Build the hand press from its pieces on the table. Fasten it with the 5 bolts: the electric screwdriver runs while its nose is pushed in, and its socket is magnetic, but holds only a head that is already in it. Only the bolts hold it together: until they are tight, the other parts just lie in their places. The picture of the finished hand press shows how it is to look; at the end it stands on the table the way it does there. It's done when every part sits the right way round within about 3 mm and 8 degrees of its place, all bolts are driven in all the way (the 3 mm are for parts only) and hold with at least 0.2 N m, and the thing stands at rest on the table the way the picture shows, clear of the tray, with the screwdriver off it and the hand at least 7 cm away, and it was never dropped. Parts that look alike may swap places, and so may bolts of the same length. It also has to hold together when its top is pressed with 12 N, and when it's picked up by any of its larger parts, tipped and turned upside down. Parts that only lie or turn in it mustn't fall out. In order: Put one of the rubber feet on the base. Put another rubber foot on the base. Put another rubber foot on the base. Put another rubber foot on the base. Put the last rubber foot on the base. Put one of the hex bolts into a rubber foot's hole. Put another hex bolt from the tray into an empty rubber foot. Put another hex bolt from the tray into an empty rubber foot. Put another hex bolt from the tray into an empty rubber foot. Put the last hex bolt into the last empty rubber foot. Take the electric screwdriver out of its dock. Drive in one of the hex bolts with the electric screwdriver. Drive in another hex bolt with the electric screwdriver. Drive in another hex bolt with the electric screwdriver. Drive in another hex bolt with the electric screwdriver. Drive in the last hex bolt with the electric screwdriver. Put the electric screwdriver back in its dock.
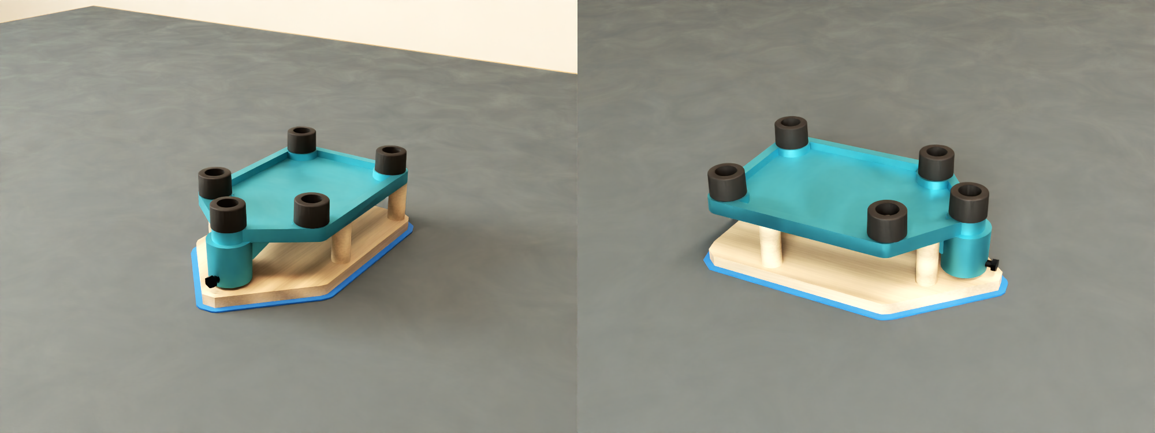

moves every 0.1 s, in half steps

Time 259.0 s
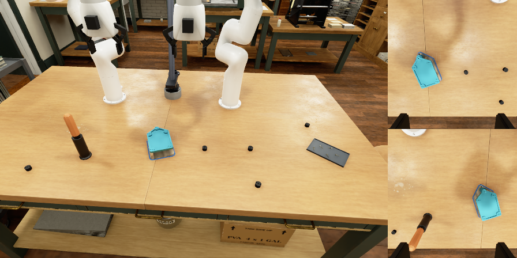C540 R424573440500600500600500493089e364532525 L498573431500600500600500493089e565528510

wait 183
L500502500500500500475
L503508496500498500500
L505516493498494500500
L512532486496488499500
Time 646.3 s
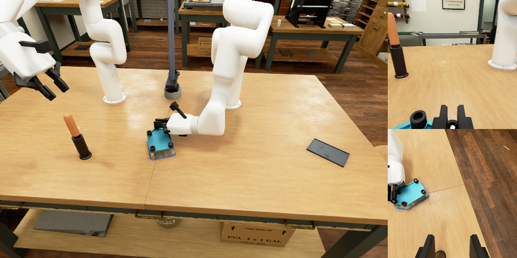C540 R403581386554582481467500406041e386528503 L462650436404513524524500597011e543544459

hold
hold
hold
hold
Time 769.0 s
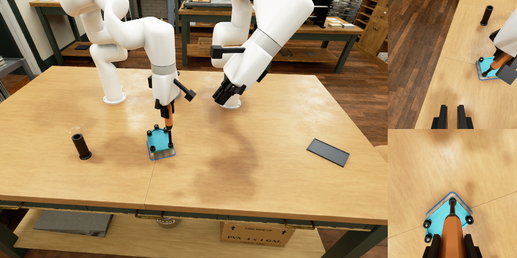C540 R478615408500600500457500410027e404537483 L519581378443582489482500598011e553528491

hold
hold
hold
R498516502
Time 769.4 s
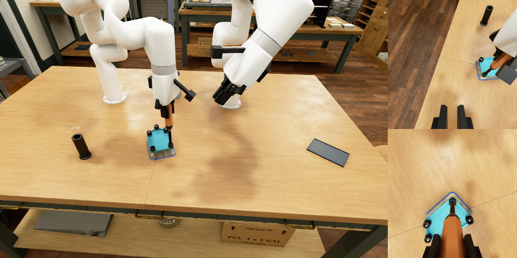C540 R478615408500600500457500410027e404537483 L519581378443582489482500598011e553528491

hold
hold
hold
hold
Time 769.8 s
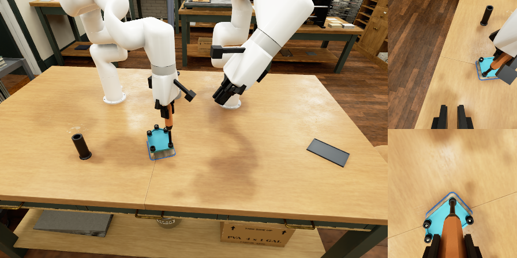C540 R478615407500600500457500410027e404537483 L519581378443582489482500598011e553528491

hold
hold
hold
hold
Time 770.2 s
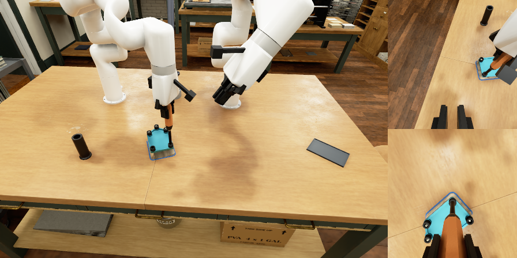C540 R478615408500600500457500410027e404537483 L519581378443582489482500598011e553528491

hold
Re505498505
R498512502
R500510502
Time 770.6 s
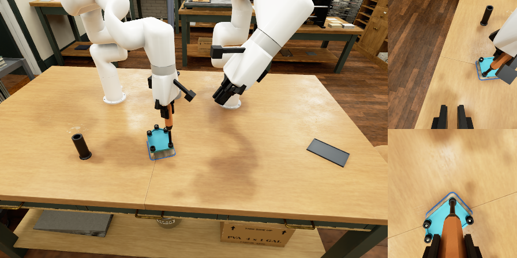C540 R478615407500600500457500410027e405537484 L519581378443582489482500598011e553528491

R497502504
R497494504
R494484511
R493474519
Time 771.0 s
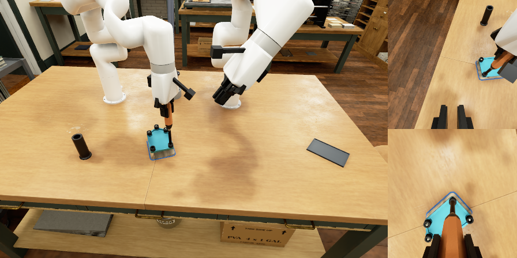C540 R477614408500600500457500410027e404536486 L519581378443582489482500598011e553528491

R489466533
R481474548
R476482555
R473482559
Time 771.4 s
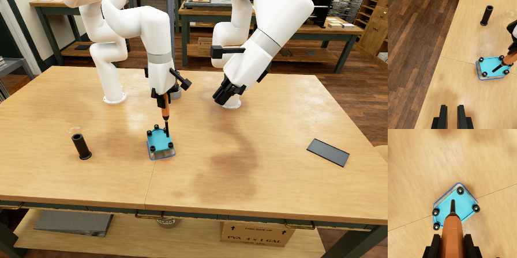C540 R474609415500600500457500410027e401532494 L519581378443582489482500598011e553528491

R477492561
R473498559
R479500549
R482502542
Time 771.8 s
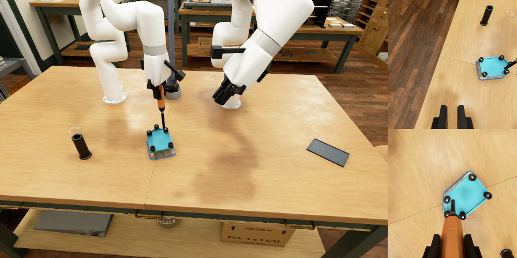C540 R469608428500600500457500410027e397528507 L519581378443582489482500598011e553528491

R487504531
R493504517
R497500508
hold
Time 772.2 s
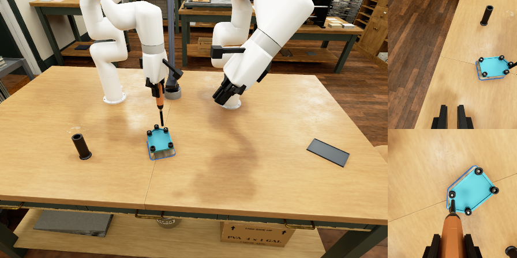C540 R467608433500600500457500410027e396528511 L519581378443582489482500598011e553528491

R500498500
hold
hold
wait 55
R504500499
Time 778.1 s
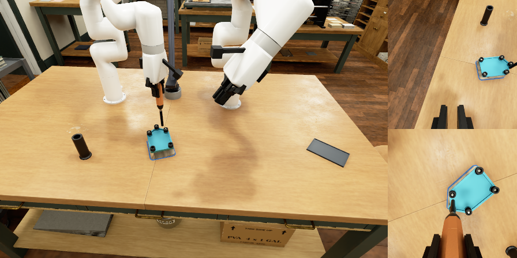C540 R467609433500600500457500410027e396528511 L519581378443582489482500598011e553528491

R508502497
R510504497
R510504497
R510506497
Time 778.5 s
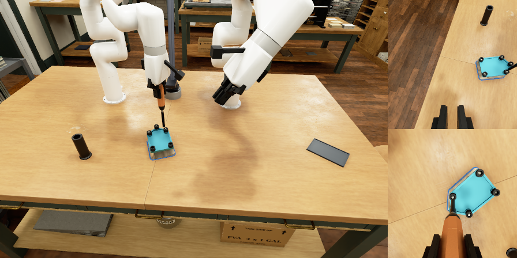C540 R469610433500600501457500410027e397528509 L519581378443582489482500598011e553528491

R508506497
R506506499
R502504498
R502504500
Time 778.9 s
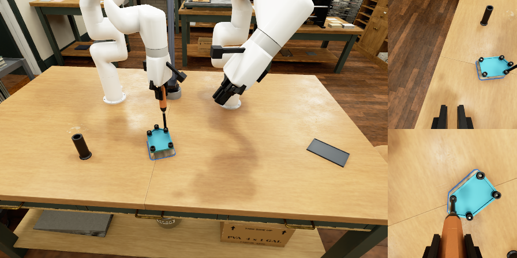C540 R470611432500600500457500410027e397528507 L519581378443582489482500598011e553528491

hold
R500502500
R500502500
hold
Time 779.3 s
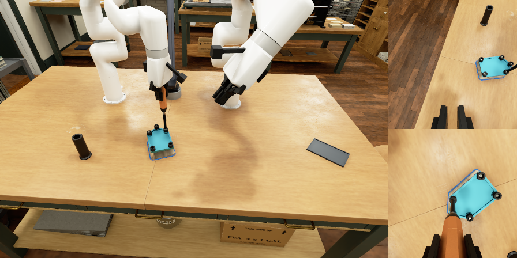C540 R470612432500600500457500410027e397528507 L519581378443582489482500598011e553528491

R500502500
R500504500
R500498500
hold
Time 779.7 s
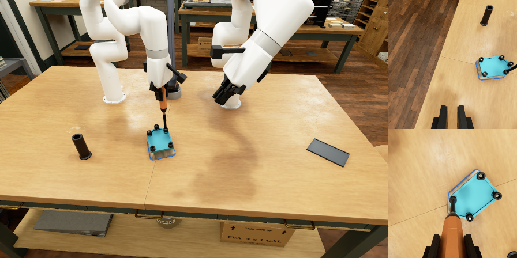C540 R470612432500600501457500410027e398528507 L519581378443582489482500598011e553528491

hold
hold
hold
hold
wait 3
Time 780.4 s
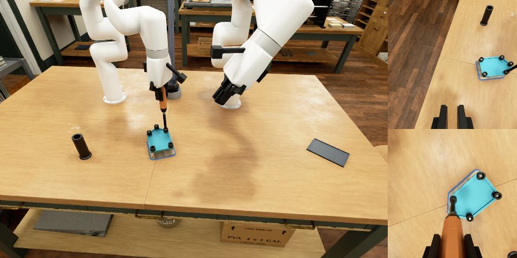C540 R470612432500600500457500410027e397528507 L519581378443582489482500598011e553528491

hold
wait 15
R502498498
hold
hold
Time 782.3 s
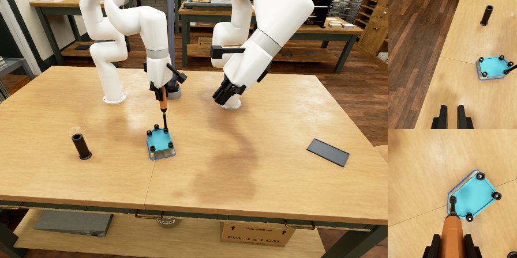C540 R470612432500600501457500410027e398528507 L519581378443582489482500598011e553528491

hold
R500500498
hold
hold
hold
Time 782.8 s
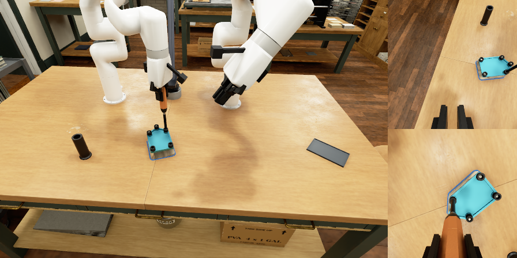C540 R471612432500600500457500410027e398528507 L519581378443582489482500598011e553528491

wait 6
R500498502
hold
hold
hold
R500498500
hold
hold
hold
hold
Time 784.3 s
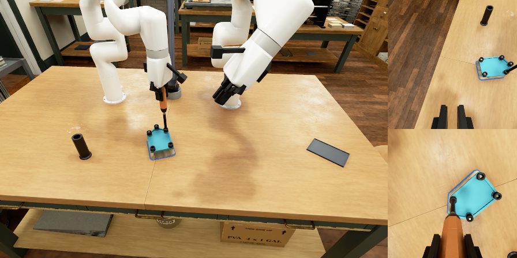C540 R470612432500600500457500410027e398528507 L519581378443582489482500598011e553528491

hold
hold
hold
R500502500
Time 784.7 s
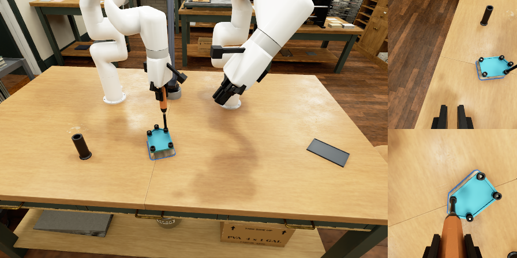C540 R470612432500600500457500410027e398528507 L519581378443582489482500598011e553528491

R500506502
R498510502
R498514502
R498514502
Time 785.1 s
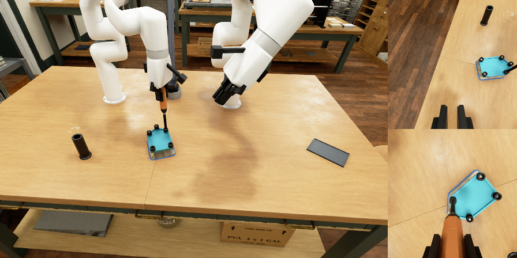C540 R470612432500600500457500410027e398528507 L519581378443582489482500598011e553528491

hold
R497512504
hold
R499514504
